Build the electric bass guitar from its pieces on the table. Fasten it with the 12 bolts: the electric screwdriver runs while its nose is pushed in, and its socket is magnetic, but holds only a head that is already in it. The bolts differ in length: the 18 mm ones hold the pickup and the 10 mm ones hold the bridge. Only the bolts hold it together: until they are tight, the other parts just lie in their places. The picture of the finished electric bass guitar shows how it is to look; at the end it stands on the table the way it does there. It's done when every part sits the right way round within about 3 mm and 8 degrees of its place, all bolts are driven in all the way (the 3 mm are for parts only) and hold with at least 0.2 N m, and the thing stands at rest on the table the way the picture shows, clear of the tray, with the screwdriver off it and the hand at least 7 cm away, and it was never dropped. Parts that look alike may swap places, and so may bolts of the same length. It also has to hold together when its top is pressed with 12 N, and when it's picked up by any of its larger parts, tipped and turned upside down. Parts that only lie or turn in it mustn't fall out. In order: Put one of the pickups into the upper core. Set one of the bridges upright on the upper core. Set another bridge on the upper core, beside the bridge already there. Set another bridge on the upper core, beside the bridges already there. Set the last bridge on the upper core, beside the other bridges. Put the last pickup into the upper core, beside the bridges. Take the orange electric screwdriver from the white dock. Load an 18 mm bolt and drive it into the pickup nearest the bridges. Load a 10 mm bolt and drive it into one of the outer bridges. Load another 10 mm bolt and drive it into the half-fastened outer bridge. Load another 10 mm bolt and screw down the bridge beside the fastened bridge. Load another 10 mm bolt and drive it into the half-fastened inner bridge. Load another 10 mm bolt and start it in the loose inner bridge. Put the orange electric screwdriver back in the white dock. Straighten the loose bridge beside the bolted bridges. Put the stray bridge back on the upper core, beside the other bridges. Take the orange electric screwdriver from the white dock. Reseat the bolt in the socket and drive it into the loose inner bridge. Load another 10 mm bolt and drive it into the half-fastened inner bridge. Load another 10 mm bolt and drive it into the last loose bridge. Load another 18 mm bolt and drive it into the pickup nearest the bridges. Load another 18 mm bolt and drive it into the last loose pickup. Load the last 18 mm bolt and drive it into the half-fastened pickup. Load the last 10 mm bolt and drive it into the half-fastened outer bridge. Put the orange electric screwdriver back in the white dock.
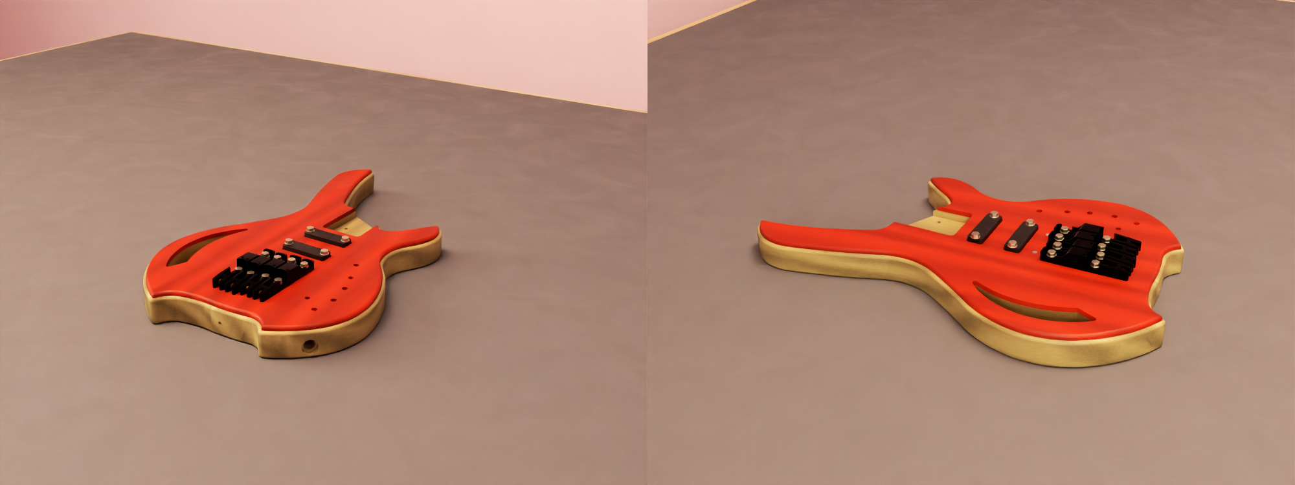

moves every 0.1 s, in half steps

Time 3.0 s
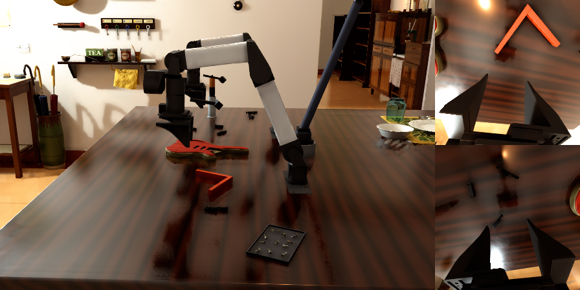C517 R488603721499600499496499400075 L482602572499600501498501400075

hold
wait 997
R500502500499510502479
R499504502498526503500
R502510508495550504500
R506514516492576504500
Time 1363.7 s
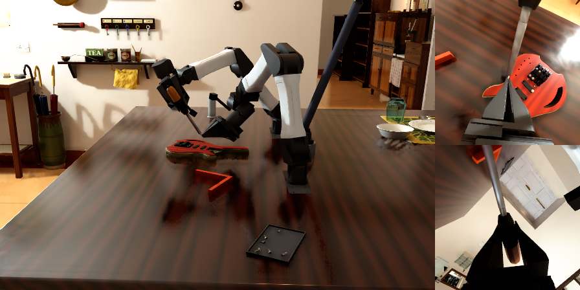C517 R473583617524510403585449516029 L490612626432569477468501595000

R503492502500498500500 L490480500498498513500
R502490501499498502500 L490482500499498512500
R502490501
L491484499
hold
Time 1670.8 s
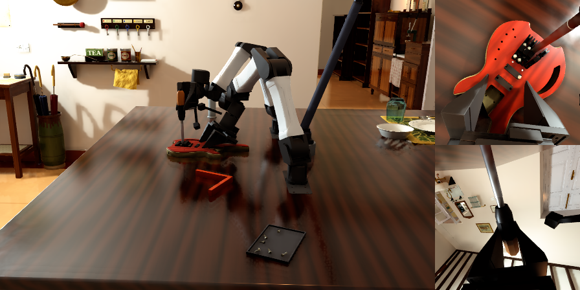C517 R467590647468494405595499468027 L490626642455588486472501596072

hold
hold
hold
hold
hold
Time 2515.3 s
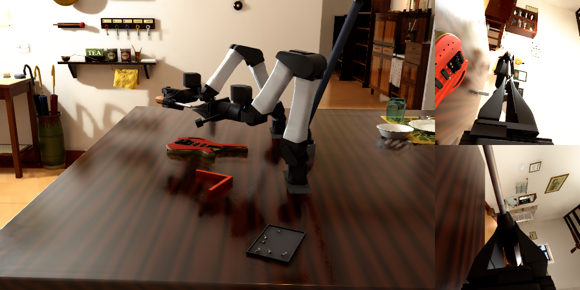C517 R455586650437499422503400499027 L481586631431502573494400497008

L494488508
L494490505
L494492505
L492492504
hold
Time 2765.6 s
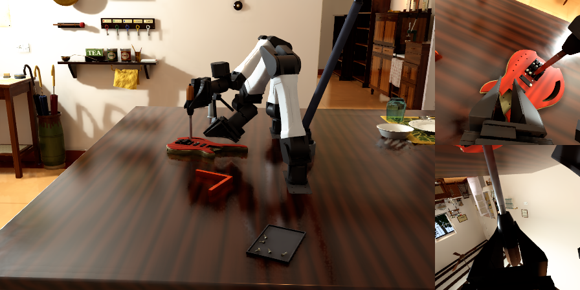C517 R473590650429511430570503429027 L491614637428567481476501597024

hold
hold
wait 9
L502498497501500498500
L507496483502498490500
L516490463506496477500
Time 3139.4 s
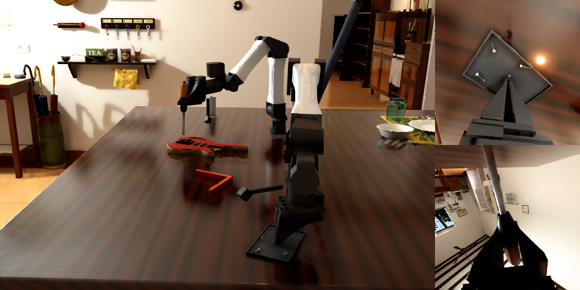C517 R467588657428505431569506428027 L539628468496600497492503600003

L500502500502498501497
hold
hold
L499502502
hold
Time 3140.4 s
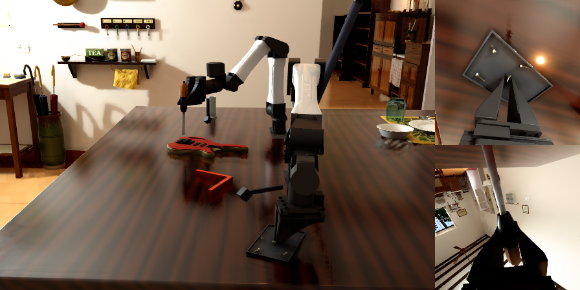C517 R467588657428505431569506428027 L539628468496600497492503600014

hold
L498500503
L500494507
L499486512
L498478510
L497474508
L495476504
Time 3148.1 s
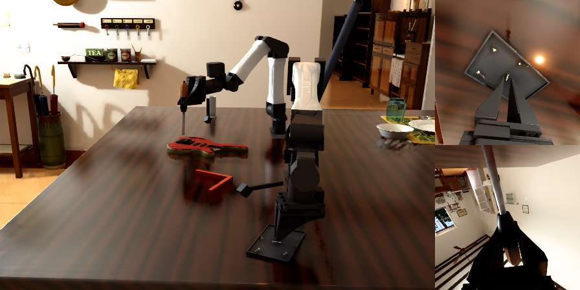C517 R467588657428505431569506428027 L539626468497600498492501600014

L502520497
L501518496
L499514497
L498510496
L498508496
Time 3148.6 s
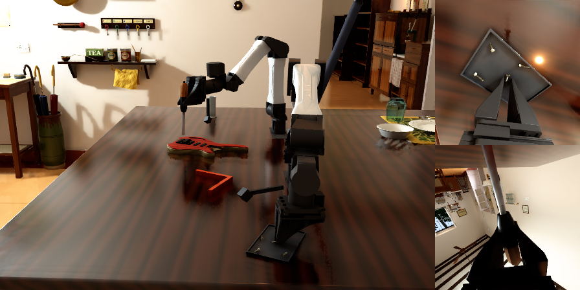C517 R467588657428505431569506428027 L539629469496600499492501600014

hold
L501508496
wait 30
L499504497500500500500
hold
hold
L499504497500500500496
hold
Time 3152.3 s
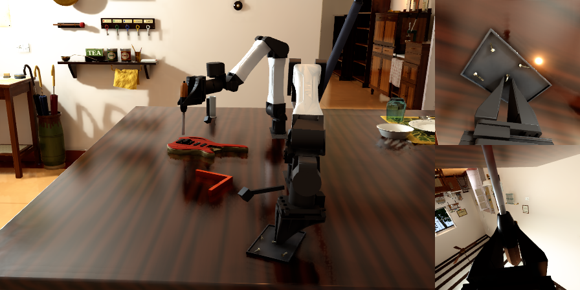C517 R467588657428505431569506428027 L539629469495600499491501600010

L499504497500500500497
hold
L499504497500500500497
hold
hold
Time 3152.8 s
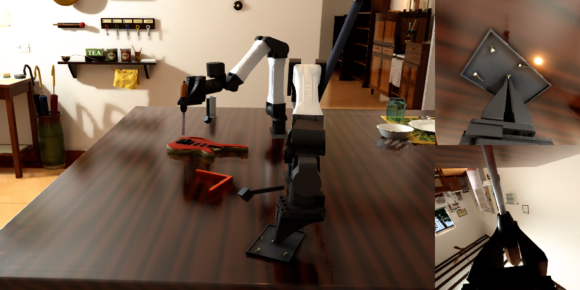C517 R467588657428505431569506428027 L539629469495600499491501600001

hold
hold
L501504498500500500506
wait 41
L501498503
L502490508
L499476509
L494464513499504497500
L493456524499526494500
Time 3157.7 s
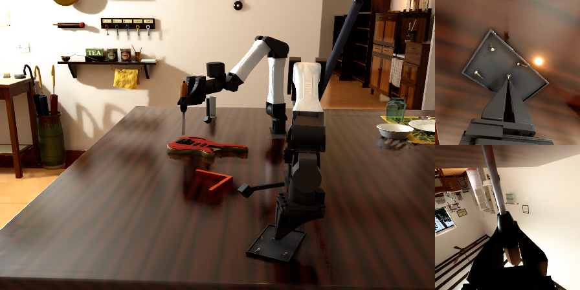C517 R467588657428505431569506428027 L538626469495600498492502600002

L490456542498552489500
L486466563495582482500
L478476577493604478500
L476488588492616477500
L475494592493622475500
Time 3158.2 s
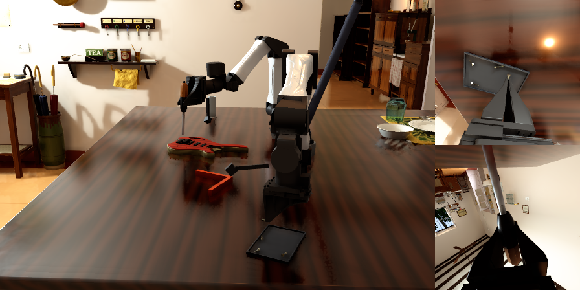C517 R467588657428505431569506428027 L533620481502600495538504592002

L477496593493624475500
L478494592490624476500
L481496591490622476500
L483496591490620476500
L483496588491620474500
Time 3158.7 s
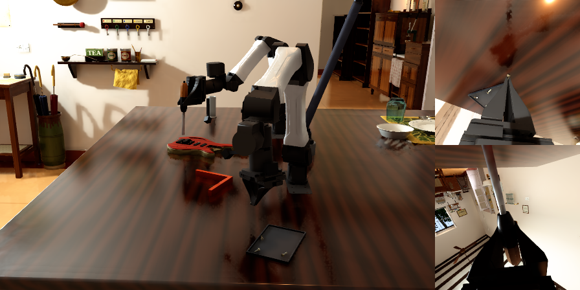C517 R467588657428505431569506428027 L527620500509599488589498545002

L482496585491618474500
L482494585491618474500
L482492585489616473500
L485492585489616473500
L487492581488614472500
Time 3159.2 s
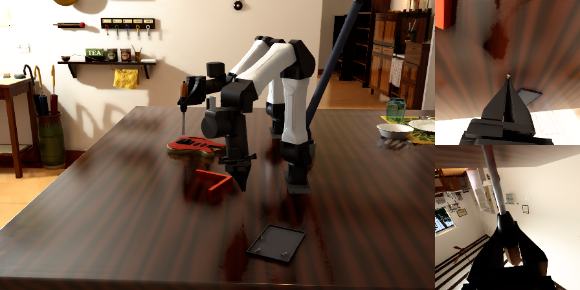C517 R467588657428505431569506428027 L522619519510597477596485476002

L487494579486614471500
L486494580486612471500
L487494581484612470500
L492492582486610468500
L492490582483610469500
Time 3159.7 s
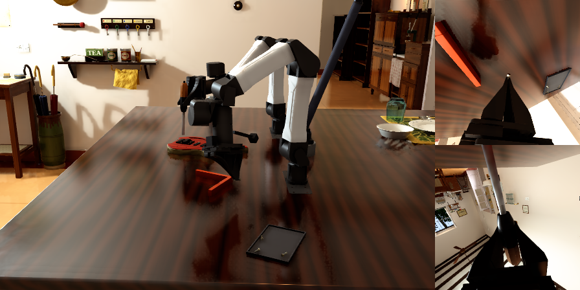C517 R467588657428505431569506428027 L518619538504594465555469423002

L490490581481610467500
L490492581478610465500
L490492581476610464500
L487490581473610465500
L483488581471610465500
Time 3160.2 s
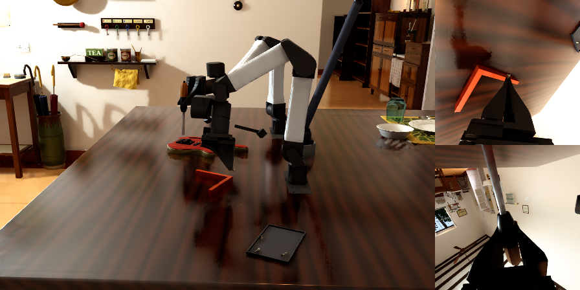C517 R467588657428505431569506428027 L514618556492589456487455412002

R499478497 L482484582470608467500
L481482584466608469500
R502474497 L478480587464610471500
R507470493497496508500 L479480590462610471500
R523464477496482502500 L477478593459610472500
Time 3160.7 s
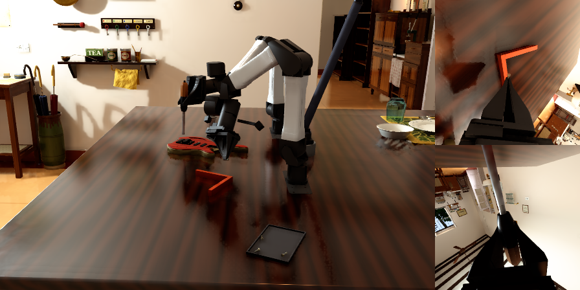C517 R467587657428505431570506428027 L511616575475584451429450450002

R540464460496466495500 L474478594458610473500
R561458440496448488500 L472478600455610476500
R577454427494434484500 L472478607453610480500
R589456421494428481500 L472480614449610482500
R595460422496424478500 L474482618448610484500
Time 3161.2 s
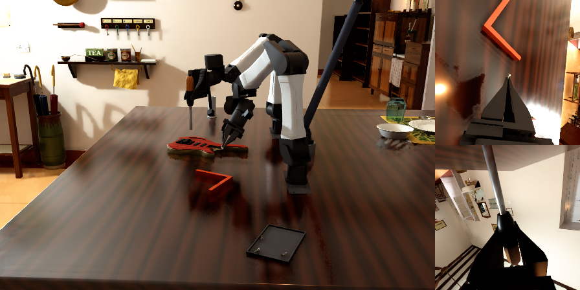C517 R476580647450507413587500450027 L508614596454577456411457517002

R600458423494424477500 L476482622446610487500
R599454427494424477500 L478482626443612487500
R600454433494426477500 L482482628441612491500
R597452438495430479500 L486482629439610494500
R584456449496440485500 L491482632438608498500
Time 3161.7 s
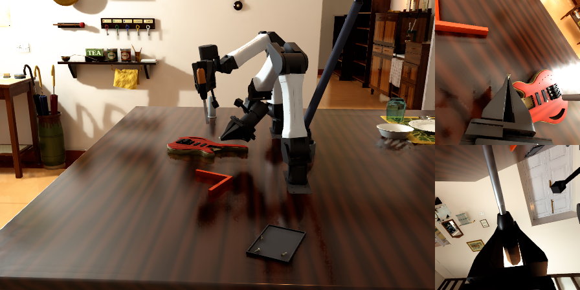C517 R490571634490508401599489489027 L507612618435569470441479578002

R567466459495450489500 L493482634440604502500
R545484473 L495486620447592507500
R526502484497480498500 L492490599455574508500
R509512494 L486500563468550507500
R499514502 L480506532481528506500
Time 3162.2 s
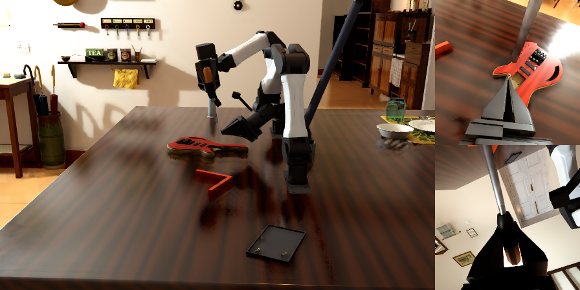C517 R497571630506507400599484505027 L507612635423563486484503599002

R495512504 L479508512
R498504503 L481508506
R501498503494496508500
hold
L494498505
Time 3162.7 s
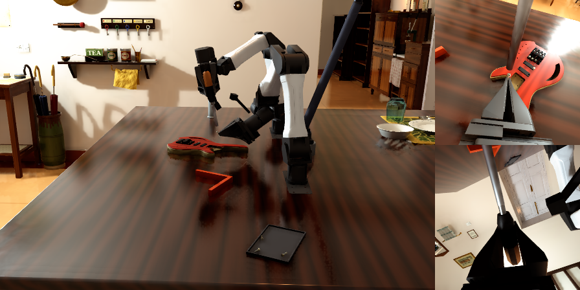C517 R496573631507508401598483506027 L505613636423562487487505599002

hold
hold
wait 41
R500486500494498508500
R502480501490498510500
R501478503488498511500
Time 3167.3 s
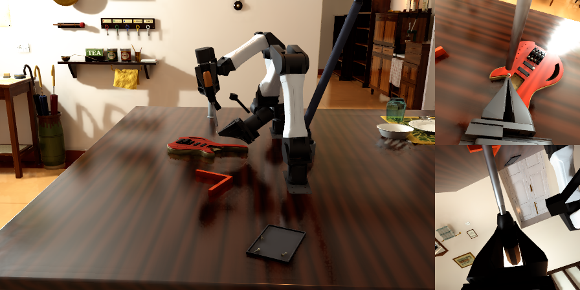C517 R496574631507507400599484506027 L504613636422562487487505599002

R503480507485500511500
R504482508
R506488509
R505488506490500510500
hold
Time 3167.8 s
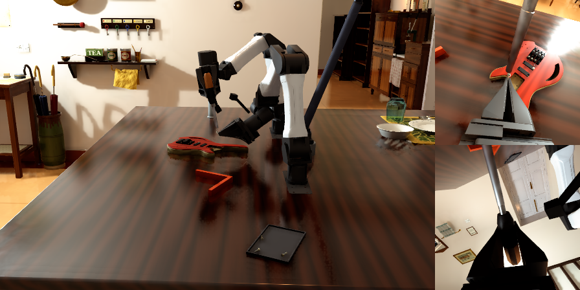C517 R497575633506503400599485505027 L504613636422562487487505599002

hold
R500480500494498508500
hold
hold
hold
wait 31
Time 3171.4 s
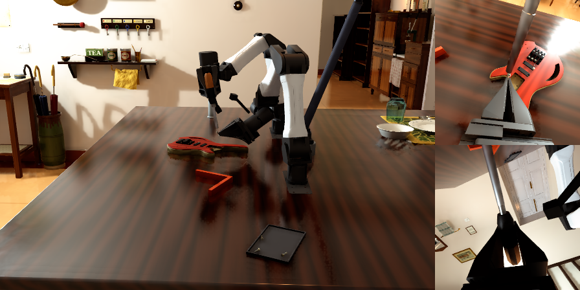C517 R497575633506503400599486505027 L504613636422562487487505599002

L497498501499500502490
R500486500
hold
R501490503
R501492503
R502496504
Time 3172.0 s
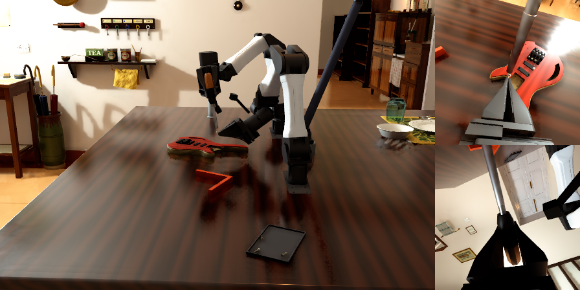C517 R497575633505503400599486505027 L504613636422562487487505599001

R502498504
R503498502 L497496501
R502500501
R500500500497498505500 L498492503
R499502502 L498490503499500504500
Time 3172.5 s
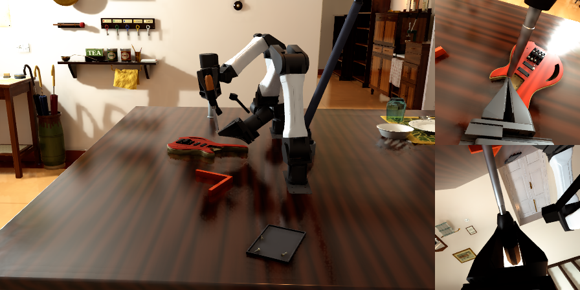C517 R497577634506503400599486505027 L504613636422562487487504599001

R499502502499498502500 L498488503501500506500
R500502500498498499500 L497486501500500507500
R500506500500496490500 L496482499
R500512500503494478500 L494480498500498510500
R496514499506494467500
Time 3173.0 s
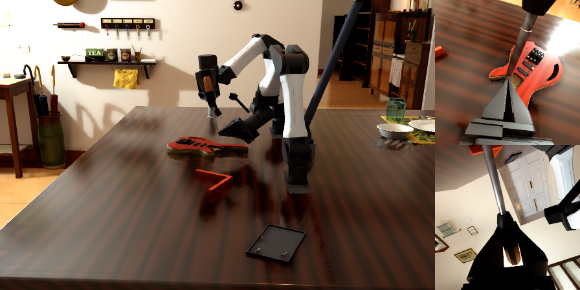C517 R496579634506502400598483505027 L504613637422562488488504599001

R491516499505492457500 L493478500
R485518497507492451500
R481520496508490447500 L493480500
R481522496508490447500
R481522496506490449500
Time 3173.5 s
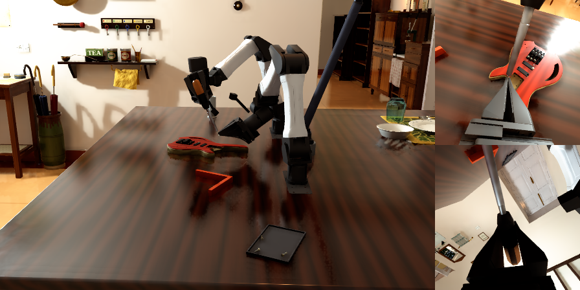C517 R490581632508503400592461506027 L504613637423562488488504599001

R485522497505492457500
R490518498
R498514499502492480500
R506508499
R510506500501492491500
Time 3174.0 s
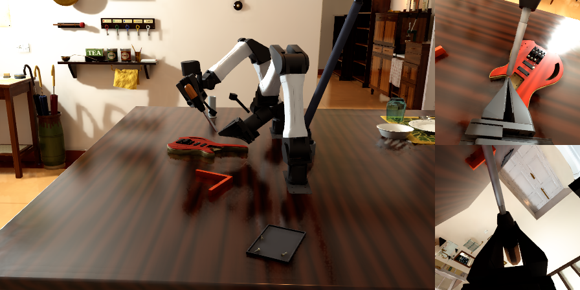C517 R486583632509503400586449506027 L505613636423563487488505599001

hold
L490478500
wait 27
R514504500 L490476500
R517504500501492496500 L489472502501498516500
R523506499 L487466501502498518500
R526510498502490494500 L484460501504496522500
R530514499503488492500 L483456503505496525500
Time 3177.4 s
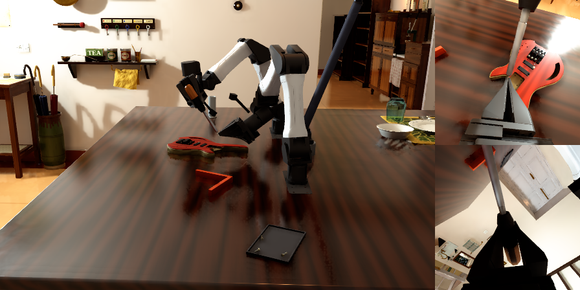C517 R487583632510503401586449507027 L504613636423563487487505599001

R530516499504488488500 L482452502
R527518499
R523514502504490488500 L483458503504496522500
R515504503503492492500 L488468504504498519500
R508498503501494496500 L491478503503498514500
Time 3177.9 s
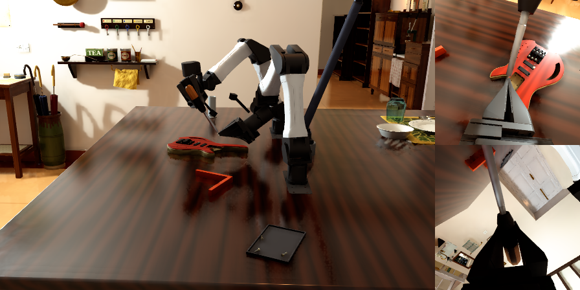C517 R487584631510503401586449507027 L504613636423563487487505599000

R505492503501496498500 L493484503502500511500
R503490502500498500500 L493488503500500510500
hold
L493488503500500507500
hold
